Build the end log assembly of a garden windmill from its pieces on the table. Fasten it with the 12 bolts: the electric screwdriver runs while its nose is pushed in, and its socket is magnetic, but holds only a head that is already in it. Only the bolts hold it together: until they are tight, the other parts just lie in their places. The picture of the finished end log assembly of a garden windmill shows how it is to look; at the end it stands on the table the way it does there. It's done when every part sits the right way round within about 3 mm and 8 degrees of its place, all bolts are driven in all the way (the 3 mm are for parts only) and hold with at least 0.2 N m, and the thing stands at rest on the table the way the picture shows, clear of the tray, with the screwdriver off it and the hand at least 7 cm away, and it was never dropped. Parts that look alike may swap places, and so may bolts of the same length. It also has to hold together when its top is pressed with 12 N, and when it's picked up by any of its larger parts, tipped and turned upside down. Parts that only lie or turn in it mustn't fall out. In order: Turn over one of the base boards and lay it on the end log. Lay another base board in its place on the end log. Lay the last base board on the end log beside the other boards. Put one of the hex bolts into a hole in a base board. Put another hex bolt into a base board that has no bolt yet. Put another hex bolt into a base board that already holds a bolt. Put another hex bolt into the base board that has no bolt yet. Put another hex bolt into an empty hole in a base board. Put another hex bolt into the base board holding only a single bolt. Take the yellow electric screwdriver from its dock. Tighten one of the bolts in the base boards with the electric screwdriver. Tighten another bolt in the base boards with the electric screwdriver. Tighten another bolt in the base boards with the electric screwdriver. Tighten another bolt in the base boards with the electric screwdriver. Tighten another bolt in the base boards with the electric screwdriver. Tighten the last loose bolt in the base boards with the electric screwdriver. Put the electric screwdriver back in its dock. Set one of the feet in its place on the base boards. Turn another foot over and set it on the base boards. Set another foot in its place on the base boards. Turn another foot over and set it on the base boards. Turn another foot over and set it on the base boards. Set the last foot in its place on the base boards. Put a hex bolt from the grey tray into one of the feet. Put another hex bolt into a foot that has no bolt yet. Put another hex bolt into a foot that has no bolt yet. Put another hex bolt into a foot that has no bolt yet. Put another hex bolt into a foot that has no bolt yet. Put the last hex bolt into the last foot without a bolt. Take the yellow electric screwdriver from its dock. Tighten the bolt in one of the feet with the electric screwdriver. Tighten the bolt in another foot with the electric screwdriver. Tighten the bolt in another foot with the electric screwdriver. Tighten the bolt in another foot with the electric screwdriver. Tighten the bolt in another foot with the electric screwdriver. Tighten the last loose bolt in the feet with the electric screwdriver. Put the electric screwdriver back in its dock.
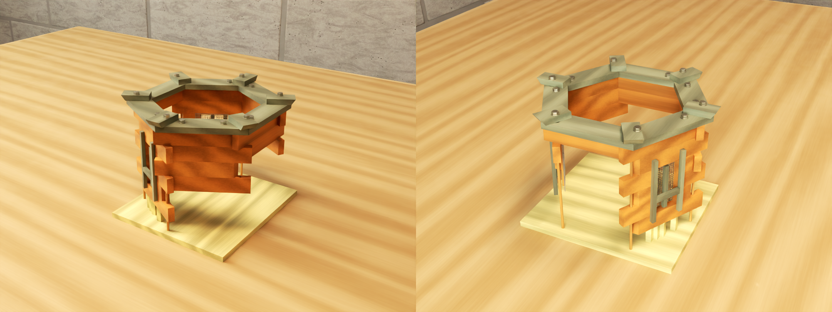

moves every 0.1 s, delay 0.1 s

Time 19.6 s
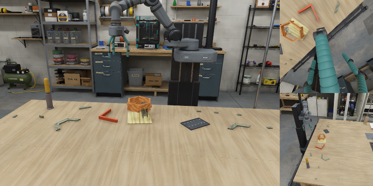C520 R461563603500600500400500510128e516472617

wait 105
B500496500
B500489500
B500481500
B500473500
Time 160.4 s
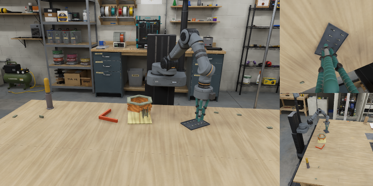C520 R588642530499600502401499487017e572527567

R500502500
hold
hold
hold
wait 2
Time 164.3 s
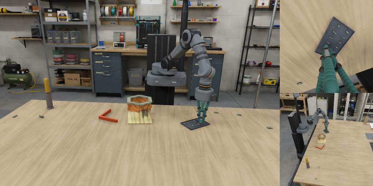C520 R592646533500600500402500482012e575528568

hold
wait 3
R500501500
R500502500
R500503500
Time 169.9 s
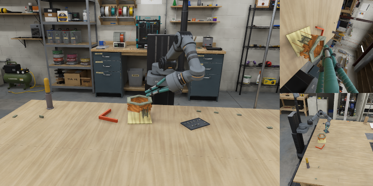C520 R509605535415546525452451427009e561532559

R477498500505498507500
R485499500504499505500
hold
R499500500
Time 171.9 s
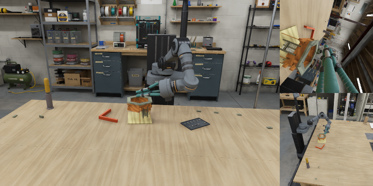C520 R498606535408528526463452421009e558541553

R500512500501499507500
R500511500501499505500
R500510500
R500508499
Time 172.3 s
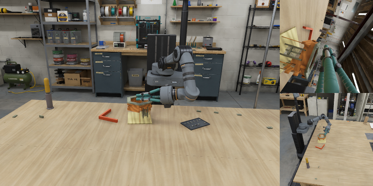C520 R498611534405517527468451419009e561550548

R500505500
R499503500500500500500
hold
hold
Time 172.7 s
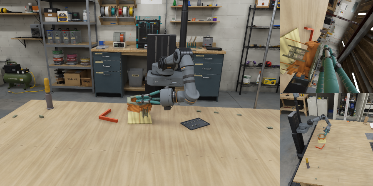C520 R498614534405517527468451419009e561553547

R500500500
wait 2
R500501500
R500502500501500500500
R500502500
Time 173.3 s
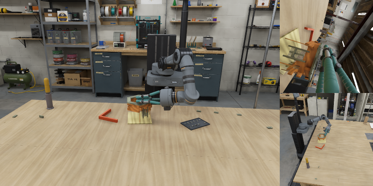C520 R498614534405517527468451419009e561553547

R500502500
hold
R500502500
hold
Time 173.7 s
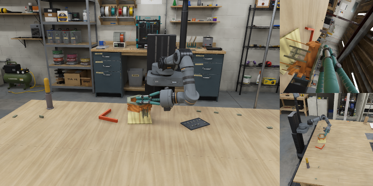C520 R498615534405517527468451419009e561554547

hold
R500501500
hold
R500502500
hold
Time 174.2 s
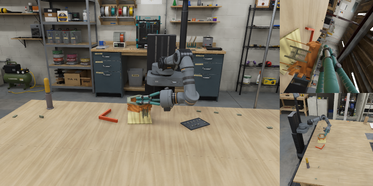C520 R498615534405517527469451419009e561554547

R500503500
hold
R500504500
R500500500
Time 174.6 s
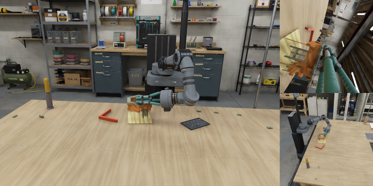C520 R498615534405516527469451419009e561555546

R500500499500500499500
hold
hold
hold
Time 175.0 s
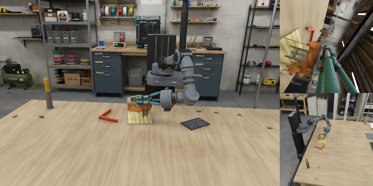C520 R498615534405517527468451419009e561554547

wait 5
R499500501
R499499501
hold
R501499501
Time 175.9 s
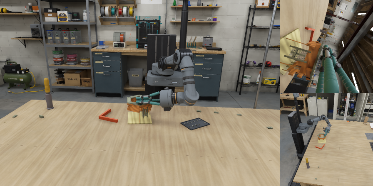C520 R497615534405517527469451419009e561554547

hold
hold
hold
R499501500
R499502500
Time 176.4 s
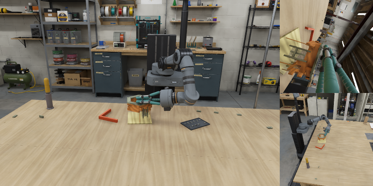C520 R498615535405517527469451419009e561553547

R500502500
hold
R500501499
hold
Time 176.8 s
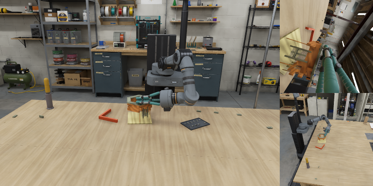C520 R498615535405517527468451419009e561554547

R500501500
R500501500
R500501500
R500501500
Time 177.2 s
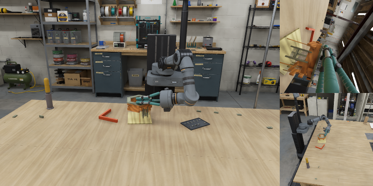C520 R497616535405517527468451419009e561554546

R500501500
R500501500
hold
hold
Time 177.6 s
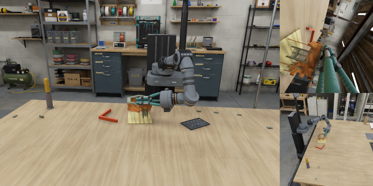C520 R497616535405517527468451419009e561555546

hold
hold
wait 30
R500501500
hold
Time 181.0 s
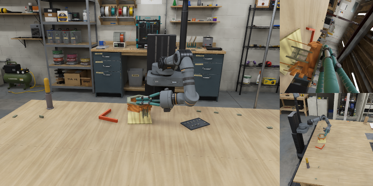C520 R497616535405517527469451419009e561555546

hold
R500500501
hold
R501500501500500500515
R501500500500500500505
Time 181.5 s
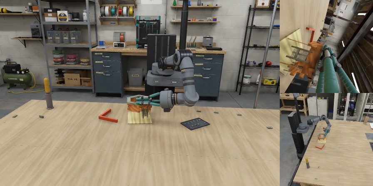C520 R497617535405517527469451419009e561555546

R500500500
hold
hold
hold
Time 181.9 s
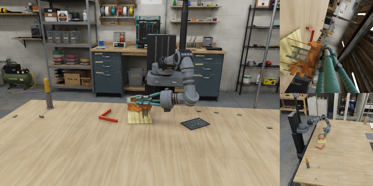C520 R498616535405516527469451419014e561555546

hold
hold
hold
hold
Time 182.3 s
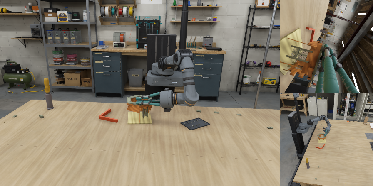C520 R498616535405516527469451419014e561555546

hold
hold
hold
hold
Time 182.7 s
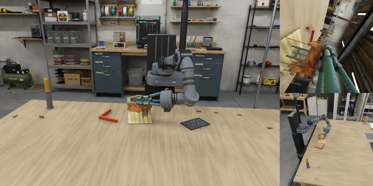C520 R498616535405516527469451419014e561555546

hold
hold
hold
hold
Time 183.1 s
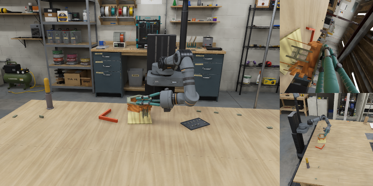C520 R498616535405516527469451419014e561555546

hold
hold
hold
hold
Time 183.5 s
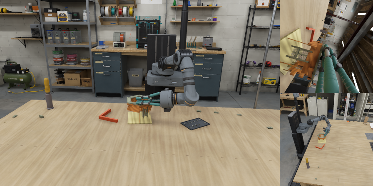C520 R498616535405516527469451419014e561555546

hold
hold
hold
hold
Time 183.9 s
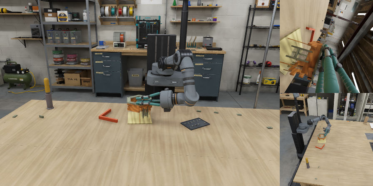C520 R498616535405516527469451419014e561555546

hold
hold
hold
hold
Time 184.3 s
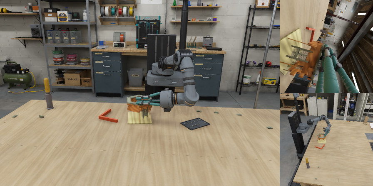C520 R498616535405516527469451419014e561555546

hold
hold
hold
hold
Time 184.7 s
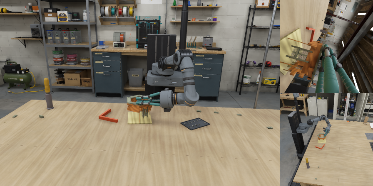C520 R498616535405516527469451419014e561555546

hold
hold
hold
hold
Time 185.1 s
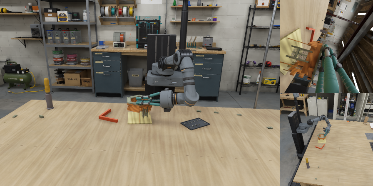C520 R498616535405516527469451419014e561555546

hold
hold
hold
hold
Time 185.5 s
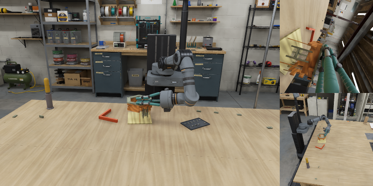C520 R498616535405516527469451419014e561555546

hold
hold
hold
hold
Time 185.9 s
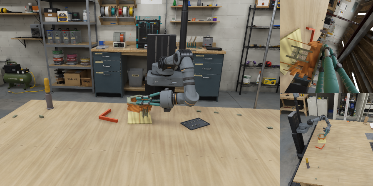C520 R498616535405516527469451419014e561555546

hold
hold
hold
hold
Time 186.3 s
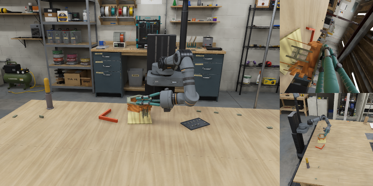C520 R498616535405516527469451419014e561555546

hold
R500499499
R500497499
R502496499
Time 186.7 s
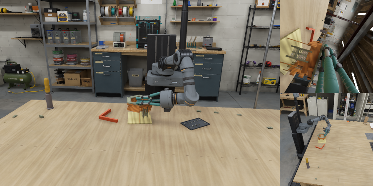C520 R498616535405517527469451419014e561555546

R503495500
R504493499499500498500
R503489499498500495500
R503486499497500491500
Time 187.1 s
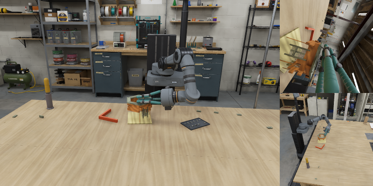C520 R499613534405519526468451419014e561552547

R502483500497500487500
R501482500496500484500
R505484500495501484503
R518490500493503486503
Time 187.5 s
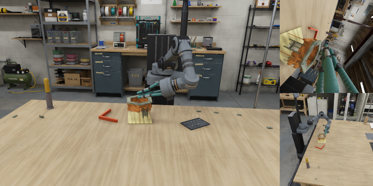C520 R500606534411539524458454422014e558537555

R533497499491506488503
R544502498489508488495
R547506498488509486500
R548510500488509485500
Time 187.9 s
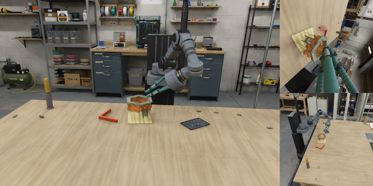C520 R515605533423559524442452434014e559529562

R547514500489510485500
R544522499489511485500
R541529498490511485500
R538533498490512484500
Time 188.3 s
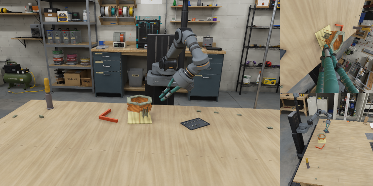C520 R535613533442578523424457452012e563526565

R537534498491512484500
R537535498491512484500
R538535498492513484500
R536533498493513484500
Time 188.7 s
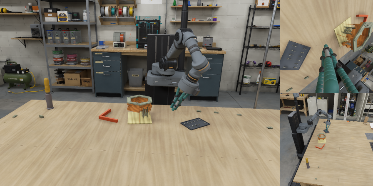C520 R551627532464591520409471472012e564527564

R533530498494511486500
R527525500495510488500
R521521501496508490500
R513516500498505493500
